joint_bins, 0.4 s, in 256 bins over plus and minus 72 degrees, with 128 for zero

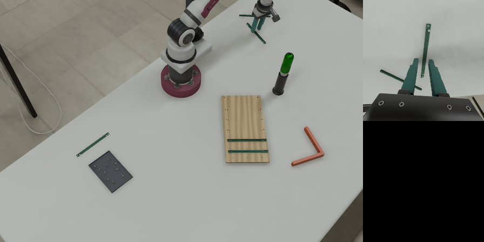R joints -82 50 90 1 46 -104, 34 458 24, -13 4 -99, -28 -96 -1, 24. Camera 769 -769 1345, -39 39 -83, 71 71 0

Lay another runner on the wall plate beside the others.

128 130 127 129 127 128 51
